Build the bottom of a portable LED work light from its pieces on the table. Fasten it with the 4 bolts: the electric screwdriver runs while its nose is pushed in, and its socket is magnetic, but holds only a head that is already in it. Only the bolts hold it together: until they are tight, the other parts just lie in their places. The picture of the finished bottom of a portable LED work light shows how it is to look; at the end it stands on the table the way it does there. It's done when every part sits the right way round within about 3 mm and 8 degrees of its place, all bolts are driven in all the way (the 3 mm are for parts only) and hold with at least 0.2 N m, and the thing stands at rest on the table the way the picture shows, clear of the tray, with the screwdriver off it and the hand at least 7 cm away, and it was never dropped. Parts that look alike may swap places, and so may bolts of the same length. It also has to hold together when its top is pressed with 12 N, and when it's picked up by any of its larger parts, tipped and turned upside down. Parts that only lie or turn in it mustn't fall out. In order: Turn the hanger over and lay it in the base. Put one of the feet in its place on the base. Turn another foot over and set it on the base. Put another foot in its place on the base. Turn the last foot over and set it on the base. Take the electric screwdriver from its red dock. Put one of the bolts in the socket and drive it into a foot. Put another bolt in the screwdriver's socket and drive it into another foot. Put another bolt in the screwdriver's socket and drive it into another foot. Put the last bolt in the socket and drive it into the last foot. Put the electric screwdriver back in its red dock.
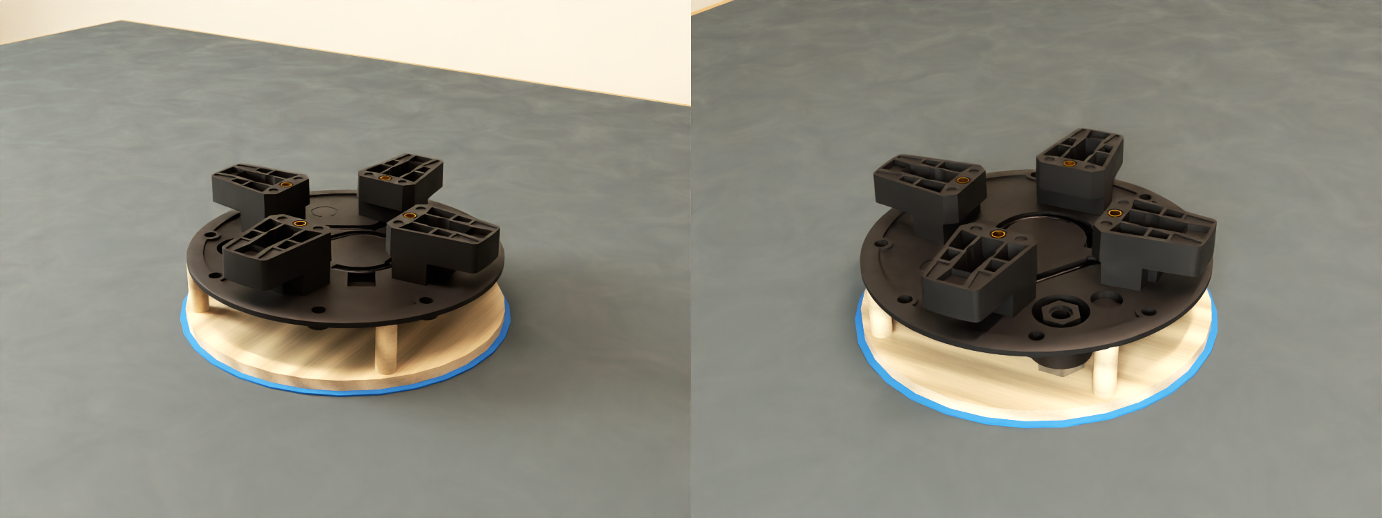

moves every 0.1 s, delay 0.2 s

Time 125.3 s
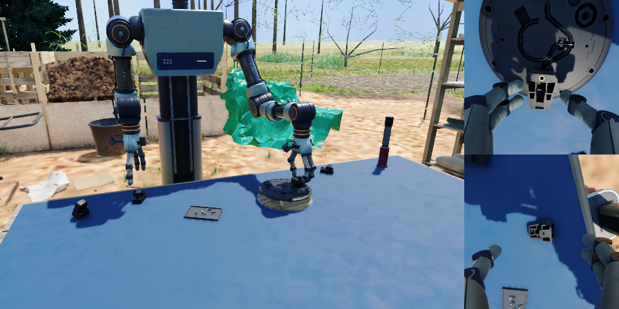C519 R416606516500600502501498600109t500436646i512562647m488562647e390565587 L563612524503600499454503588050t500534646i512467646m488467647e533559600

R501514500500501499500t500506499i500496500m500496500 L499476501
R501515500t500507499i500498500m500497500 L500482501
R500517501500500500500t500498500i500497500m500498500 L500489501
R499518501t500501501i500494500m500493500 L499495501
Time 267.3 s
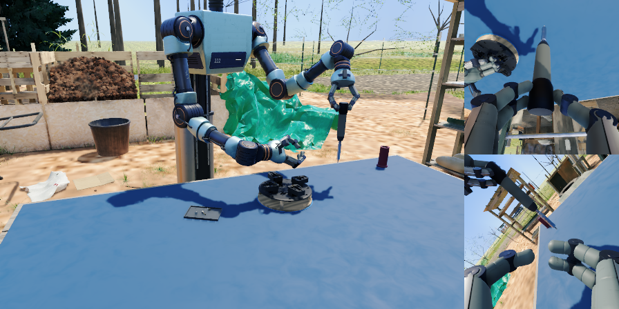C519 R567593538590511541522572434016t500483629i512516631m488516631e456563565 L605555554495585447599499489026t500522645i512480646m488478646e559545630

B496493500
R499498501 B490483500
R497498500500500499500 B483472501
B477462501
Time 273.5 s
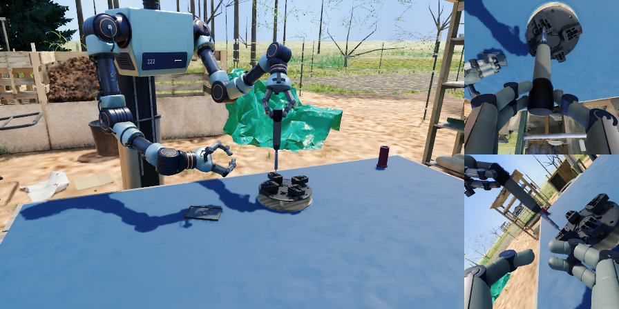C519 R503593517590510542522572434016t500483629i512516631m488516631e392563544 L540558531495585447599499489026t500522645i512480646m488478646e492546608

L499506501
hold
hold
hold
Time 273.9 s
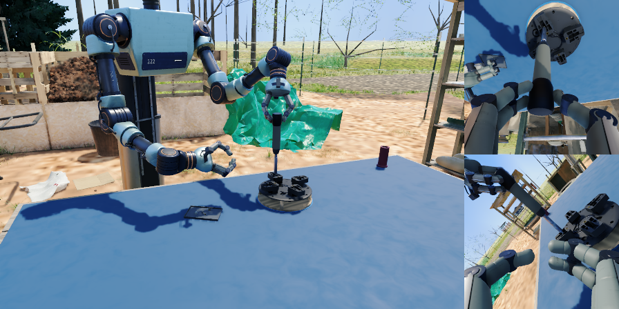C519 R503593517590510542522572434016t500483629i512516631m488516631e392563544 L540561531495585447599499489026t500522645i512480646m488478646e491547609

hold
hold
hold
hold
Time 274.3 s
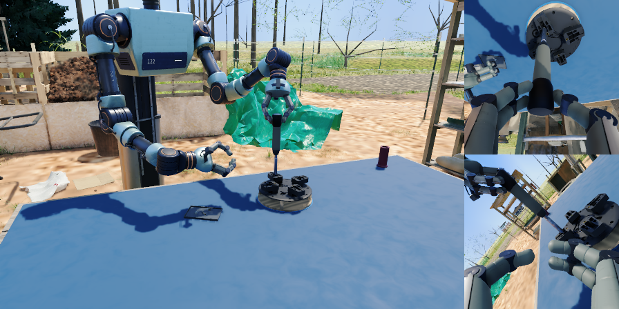C519 R503593517590510542522572434016t500483629i512516631m488516631e392563544 L540562531495585447599499489026t500522645i512480646m488478646e491547609

hold
hold
hold
hold
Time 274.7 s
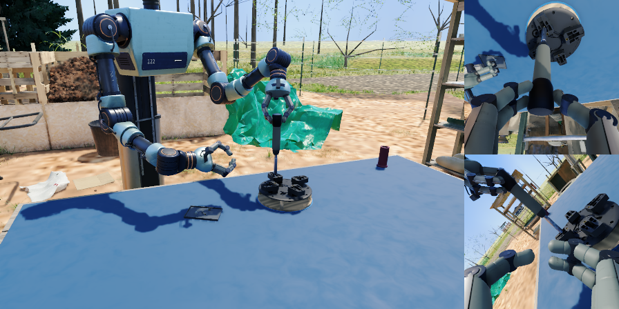C519 R503593517590510542522572434016t500483629i512516631m488516631e392563544 L540562531495585447599499489026t500522645i512480646m488478646e491547609

hold
hold
hold
hold
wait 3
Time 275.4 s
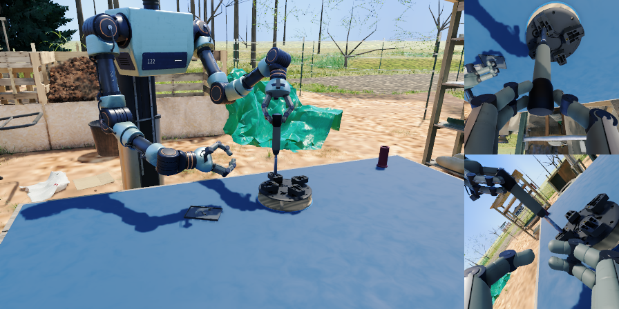C519 R503593517590510542522572434016t500483629i512516631m488516631e392563544 L540562531495585447599499489026t500522645i512480646m488478646e491547609

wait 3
L500499502
L500500502
L499502502
L499503502
L499503501
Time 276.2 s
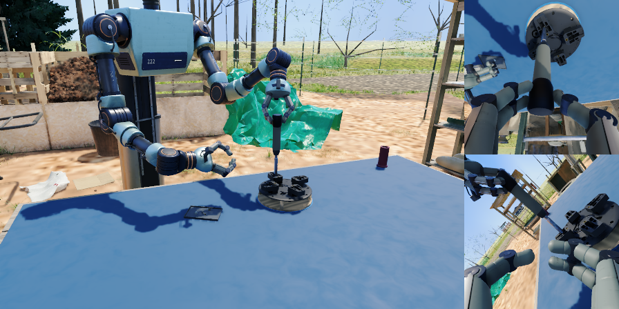C519 R503593517590510542522572434016t500483629i512516631m488516631e392563544 L540562532495585447599499489026t500522645i512480646m488478646e491548609

L499503500
L499503501
L499503501
L499502501
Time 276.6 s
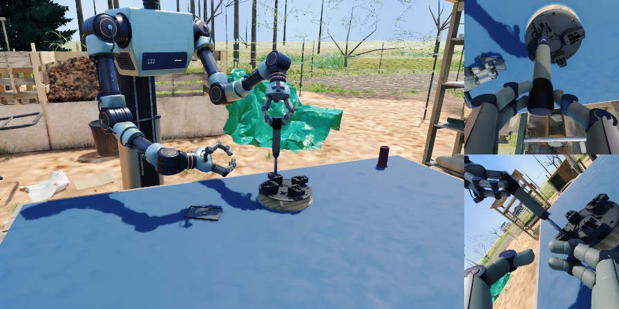C519 R503593517590510542522572434016t500483629i512516631m488516631e392563544 L540565532495585447599499489026t500522645i512480646m488478646e490548610

L499503501
L499503502
L499503502
L499503501
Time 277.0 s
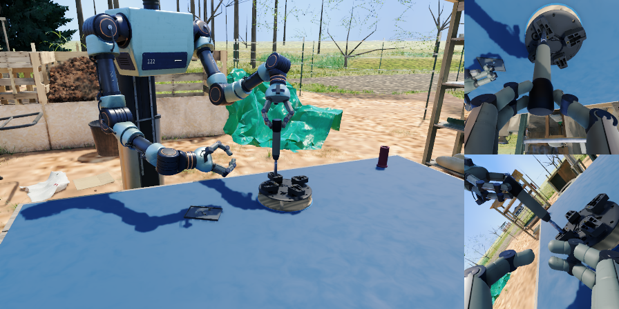C519 R503593517590510542522572434016t500483629i512516631m488516631e392563544 L540567532495585447599499489026t500522645i512480646m488478646e490549611

L499502501
L499500501
L499498501
hold
L500498501
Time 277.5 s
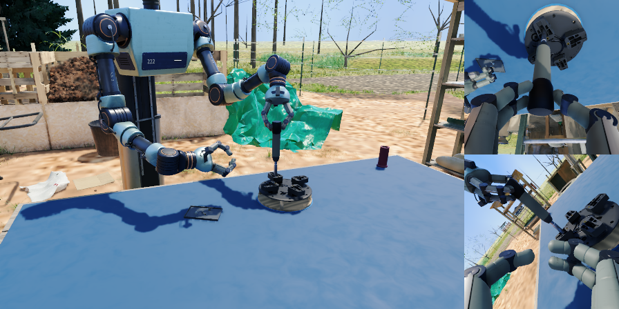C519 R503593517590510542522572434016t500483629i512516631m488516631e392563544 L540568532495585447599498489026t500522645i512480646m488478646e489549611

hold
hold
hold
hold
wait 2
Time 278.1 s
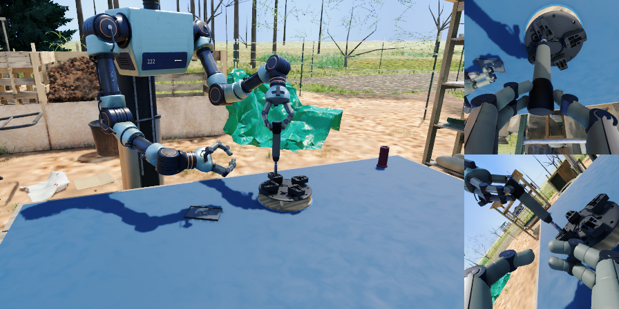C519 R503593517590510542522572434016t500483629i512516631m488516631e392563544 L540568532495585447599499489026t500522645i512480646m488478646e490549611

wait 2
R499501502497499500500t500502500i500499500m500499500 L499499501
R500505503491497500500t500504499i500497499m500497499 L499501501
R501509504485494501500t500506497i500496498m500496498 L499503501
R501515505478491502500i500496498m500496498 L500504502
R500519504474489502500 L500505502
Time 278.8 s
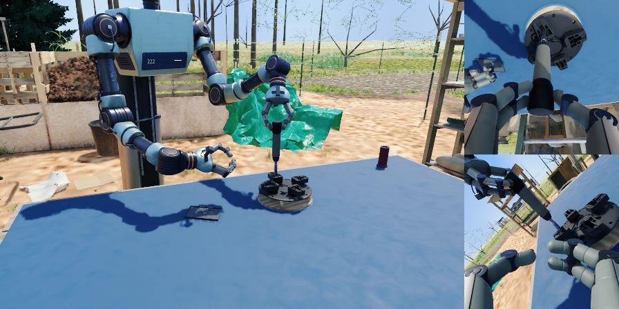C519 R503595517589514543525565428012t500485629i512515630m488514630e393563543 L540568532496585447599498489026t500522645i512480646m488478646e490549611

R499521502472487502500t500497502i500501501m500501501 L500505501
R497521500471486502500t500497503
R496520498471485502500 L500504501
R495520496471484503500i500501501m500501501
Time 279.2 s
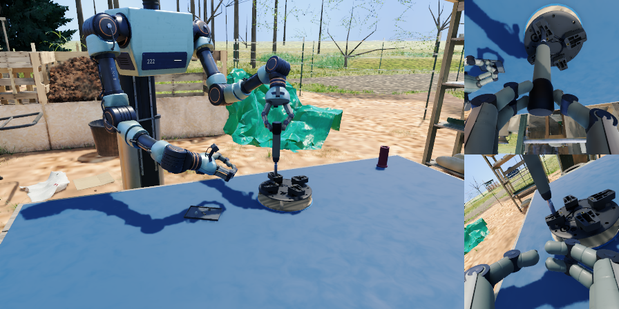C519 R503602519582532548535540415007t500488627i512512629m488512629e397562542 L540569532496585447599498489026t500522645i512481646m488478646e489550612

R494519493473483503500
R493519490473482504500
R491517488474482505500
R490515486475481505500 L499504501
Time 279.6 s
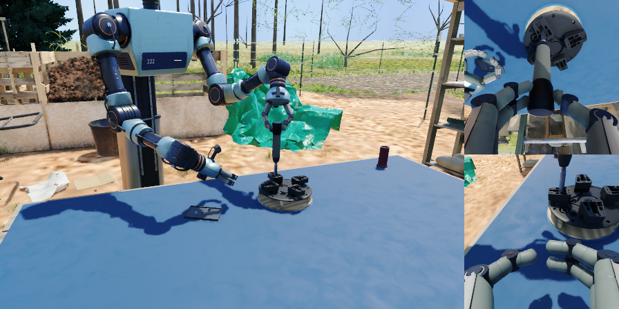C519 R501613516567557548558501418011t500486630i512514630m488513630e401561540 L540569532496585447599498489026t500522645i512481646m488478646e490550612

R488513484475479505500
R487511483476479506500
R486508481477479508500
R485506479478479509500 L499504501
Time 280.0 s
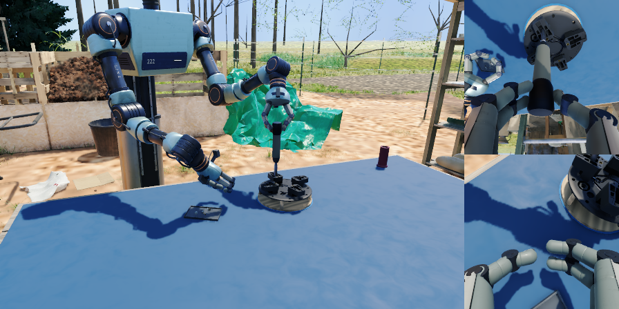C519 R497619511551576540577480439011t500486630i512514630m488513631e406559538 L540569532496585447599498489026t500522645i512481646m488478646e489550612

R484504476479478510500
R484502474480477510500
R483499472481477512500 L499504501
R483495472483478513500
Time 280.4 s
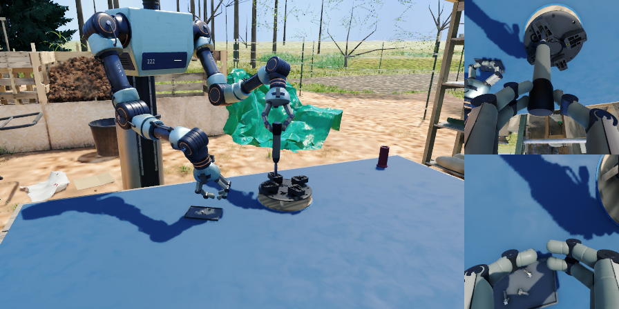C519 R490623501530592526594476475011t500486630i512514630m488513631e411557537 L540570532496585447599498489026t500522645i512481646m488478646e489550612

R484492472484480513500 L499504502
R489497479488485510500
R494506489494492506500 L499504501
R497509496497496502500
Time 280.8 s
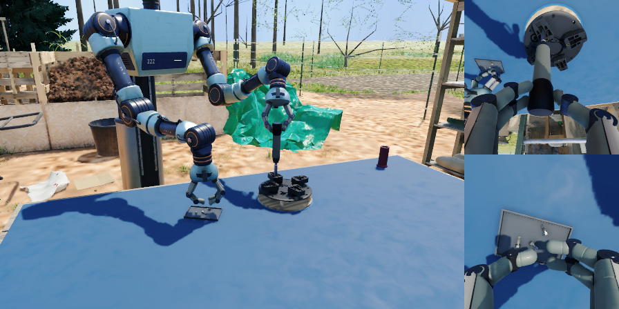C519 R482622488506600505599494515011t500486630i512514630m488513631e415554535 L540570532496585447599498489026t500522645i512481646m488478646e489550612

R498505499
R499501500 L498504501
hold
hold
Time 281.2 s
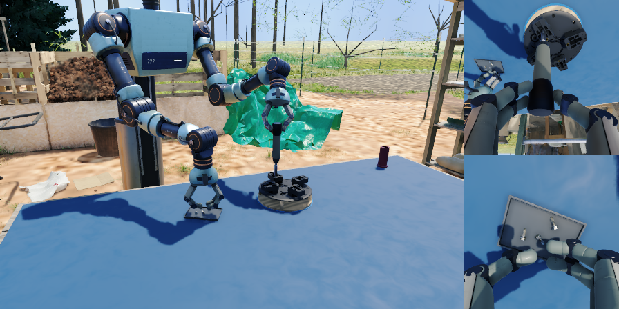C519 R480625486502600501598498521011t500486630i512514630m488513631e417554535 L540570531496585447599498489026t500522645i512481646m488478646e489550612

L500504501
hold
L499504501
hold
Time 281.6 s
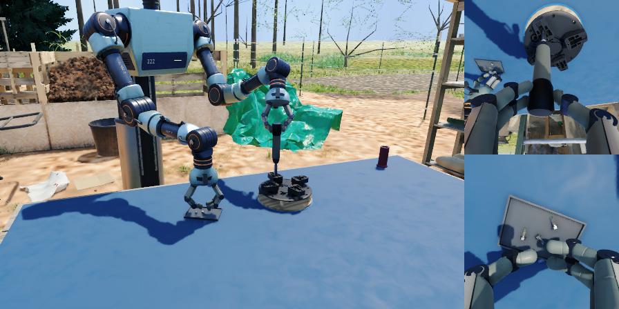C519 R480625486502600501598498521011t500486630i512514630m488513631e417554535 L540570531496585447599498489026t500522645i512481646m488478646e489550612

hold
L499504502
L499504501
hold
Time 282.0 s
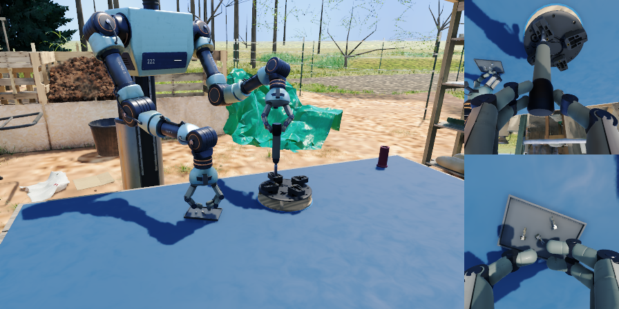C519 R480625486502600501598498521011t500486630i512514630m488513631e417554535 L540570531496585447599498489026t500522645i512481646m488478646e489550612

L499504501
hold
hold
hold
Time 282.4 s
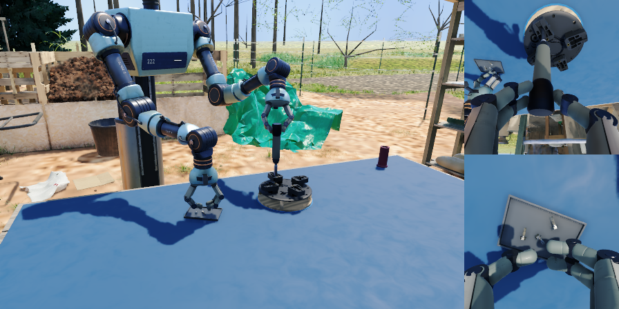C519 R480625486502600501598498521011t500486630i512514630m488513631e417554535 L540571531496585447599498489026t500522645i512481646m488478646e489550612

hold
hold
hold
hold
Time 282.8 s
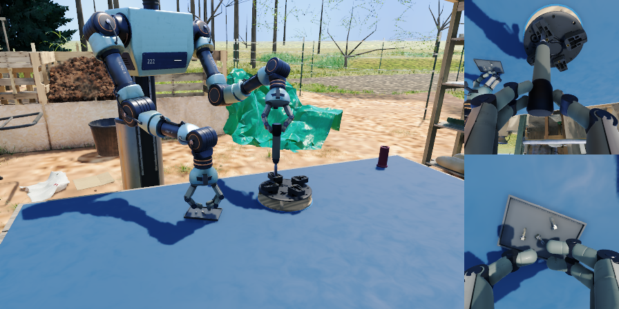C519 R480625486502600501598498521011t500486630i512514630m488513631e417554535 L540571531496585447599498489025t500522644i512480646m488478646e489550612

hold
L500502502
L499501502
L499499501
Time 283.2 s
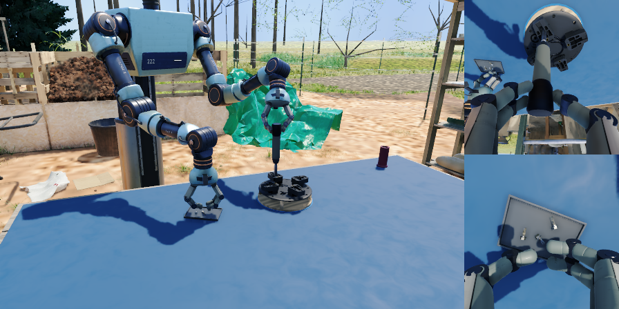C519 R480625486502600501598498521011t500486630i512514630m488513631e417554535 L540571531496585447599498489025t500522644i512481646m488478646e489550612

L499498501
L499498501
hold
L499499501
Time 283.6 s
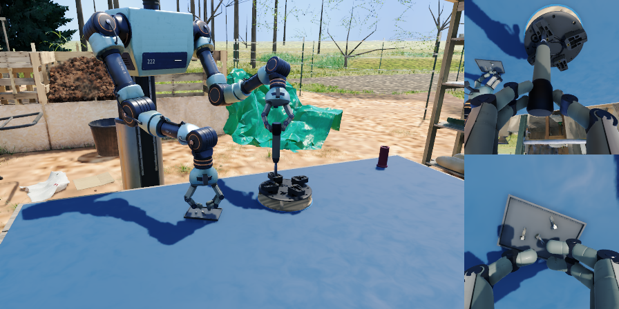C519 R480625486502600501598498521011t500486630i512514630m488513631e417554535 L540570532495585447599498489025t500522644i512481646m488478646e489550611

hold
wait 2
Lt500479492
hold
hold
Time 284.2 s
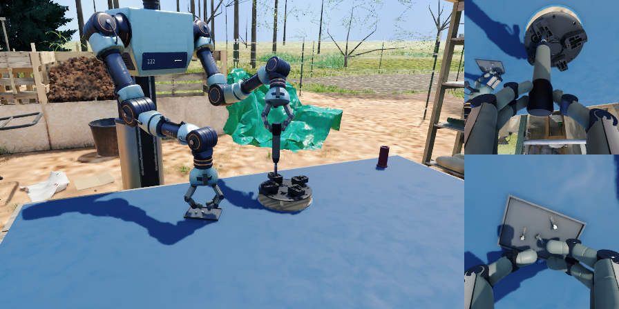C519 R480625486502600501598498521011t500486630i512514630m488513631e417554535 L540570532495585447599499489025t500522644i512481646m488478646e489550611

L499500501t500482493i500511496m500518493
Lt500492498i500505499m500508498
Lt500501500i500499500m500499500
Lt500502500i500498500m500498500
L500500500t500503500i500497500m500497500
Lt500503500i500496500m500496500
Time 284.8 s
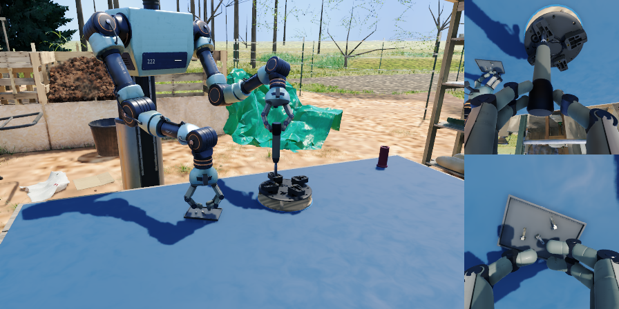C519 R480625486502600501598498521011t500486630i512514630m488513631e417554535 L540570532496585447599498489027t500523645i512480646m488477646e489550612

Lt500511500i500487500m500490500
Lt500511500i500487500m500490500
hold
hold
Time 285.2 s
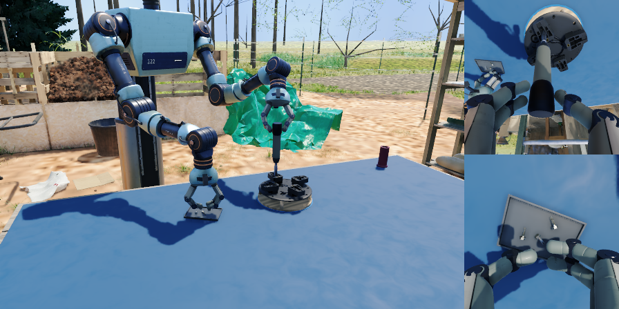C519 R480625486502600501598498521011t500486630i512514630m488513631e417554535 L540570532495585447599499489037t500528645i512475646m488472646e489550611

L499499501t500502500
Lt500501501
hold
hold
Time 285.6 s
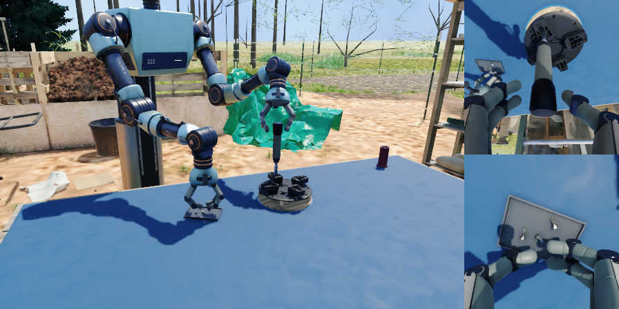C519 R480625486502600501598498521011t500486630i512514630m488513631e417554535 L540570532495585447599499489054t500536645i512465646m488465646e489550611

hold
hold
hold
hold
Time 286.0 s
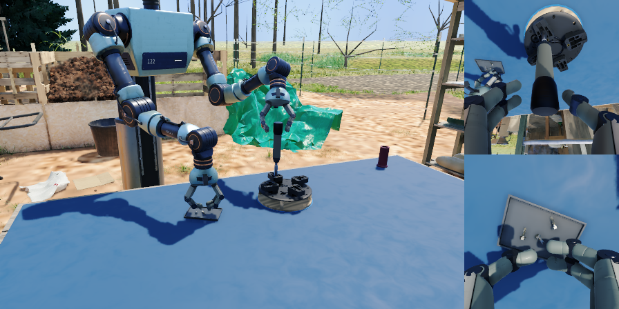C519 R480625486502600501598498521011t500486630i512514630m488513631e417554535 L540570532495585447599499489055t500537646i512465646m488465646e489550612

hold
Lt500502500i500497500m500497500
L500499502497499501500t500503500i500496500
L502500503494499501500
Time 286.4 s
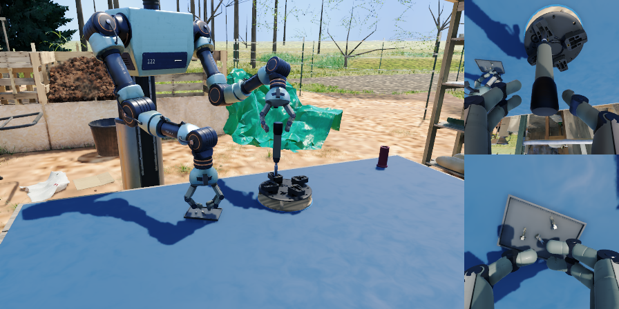C519 R480625486502600501598498521011t500486630i512514630m488513631e417554535 L540570532495585447599499489055t500537646i512465646m488465646e489550612

L502501504493499501500m500498500
L502501504493499502500
hold
L500499502
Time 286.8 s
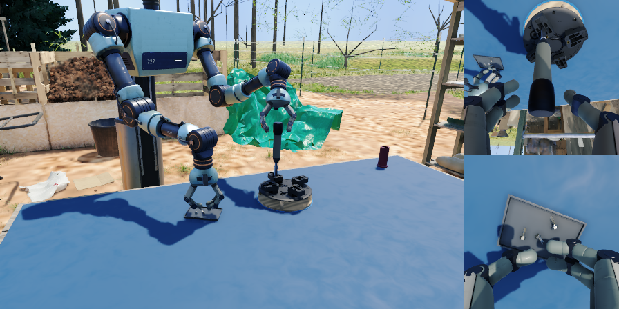C519 R480625486502600501598498521011t500486630i512514630m488513631e417554535 L540570532495582443599499490060t500539646i512462646m488462646e490552615

hold
Lt500493500i500507501m500507501
Lt500488500i500512501m500512501
Lt500488500i500512500m500512500
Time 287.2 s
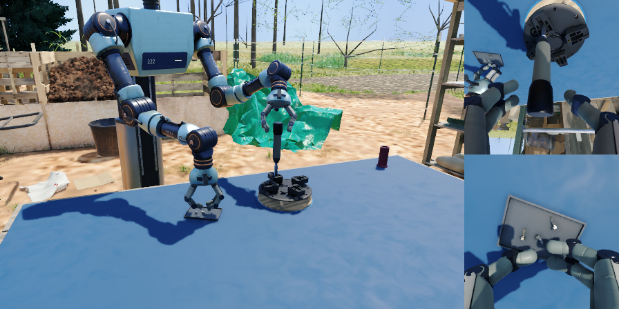C519 R480625486502600501598498521011t500486630i512514630m488513631e417554535 L541570532494579439600500491061t500540646i512461646m488461646e490552617

Lt500488500i500512500m500512500
Lt500488500i500513500m500513500
Lt500495499i500504499m500504499
Lt500488496i500509497m500510497
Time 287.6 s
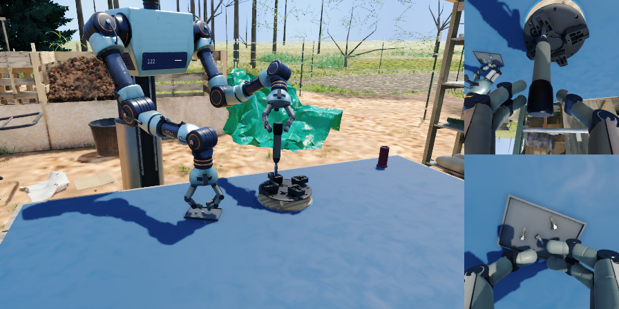C519 R480625486502600501598498521011t500486630i512514630m488513631e417554535 L541570532494579439600500491037t500527646i512473647m488473647e490552617

Lt500479490i500514494m500517493
Lt500477490i500516494m500519493
Lm500519493
Lt500477491i500517495m500521493
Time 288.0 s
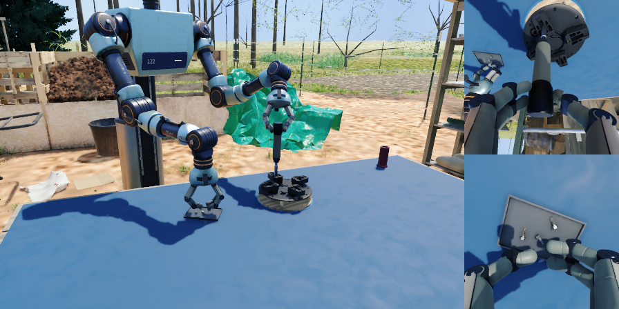C519 R480625486502600501598498521011t500486630i512514630m488513631e417554535 L541570532494579439600500491027t500522645i512479646m488477647e490552617

hold
hold
Lt500477490
Li500516494
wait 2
Lt500487495i500509497m500512496
Lt500499500i500501500m500501500
Lt500501500i500499500m500499500
Lt500502500i500497500m500497500
Lt500503500i500496500m500496500
Lt500506500i500493500m500494500
Lt500506500i500493500m500496500
hold
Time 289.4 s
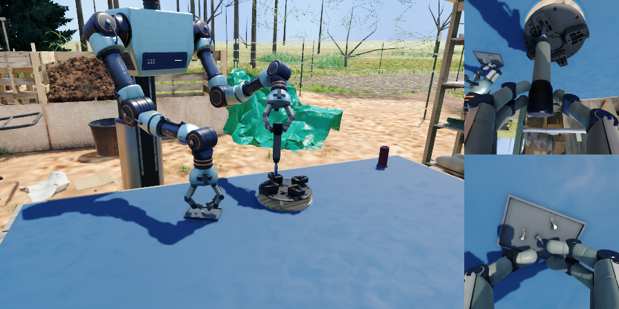C519 R480625486502600501598498521011t500486630i512514630m488513631e417554535 L541570532494579439600500491032t500525645i512477646m488474647e490552617

hold
hold
hold
hold
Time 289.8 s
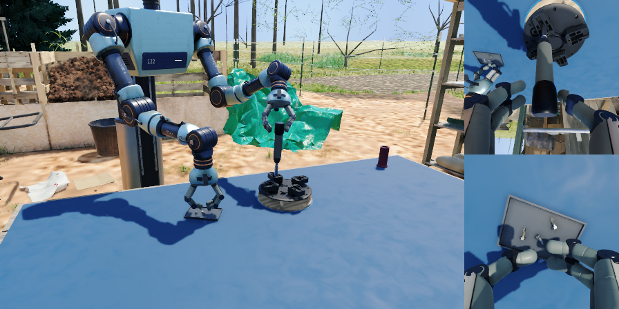C519 R480625486502600501598498521011t500486630i512514630m488513631e417554535 L541570532494579439600500491043t500530645i512471646m488470647e490552617

hold
hold
hold
hold
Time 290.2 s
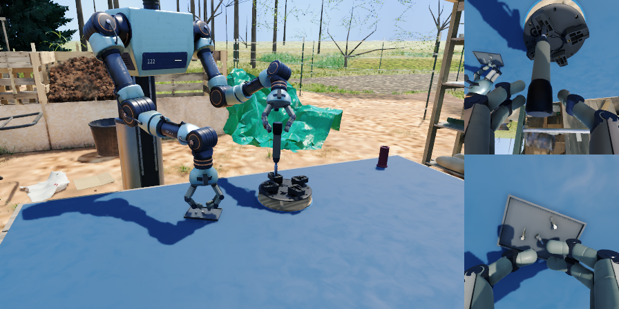C519 R480625486502600501598498521011t500486630i512514630m488513631e417554535 L541570532494579439600500491043t500531645i512470646m488470647e490552617

hold
hold
hold
L499499499
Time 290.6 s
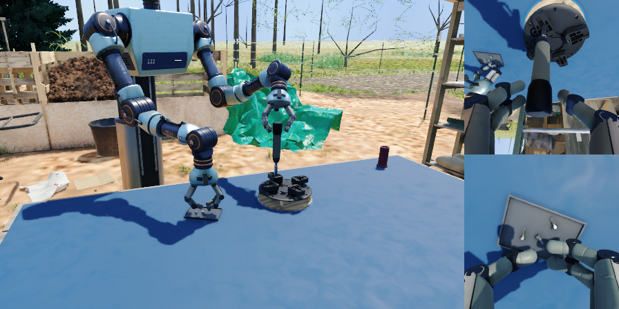C519 R480625486502600501598498521011t500486630i512514630m488513631e417554535 L541570532494579439600500491043t500531645i512470646m488470647e490552617

L499499496501500500500
L499498496502500500500t500493500i500507500m500508499
L499498498t500488500i500511500m500513500
Lt500488500i500511500
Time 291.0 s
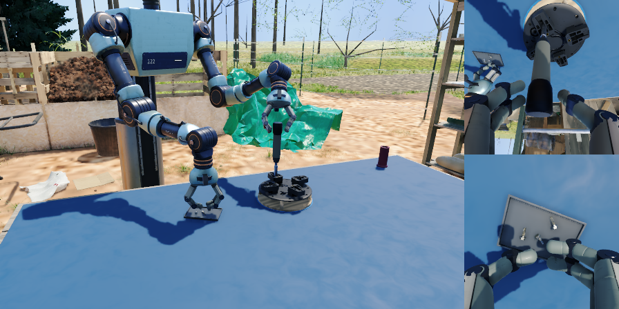C519 R480625486502600501598498521011t500486630i512514630m488513631e417554535 L541571532494579439600500491043t500531645i512470646m488470647e490552616

Lt500498500i500501500m500502500
Lt500491496i500507497m500505497
Lt500482492i500514495m500512495
Lt500479490i500517494m500515494
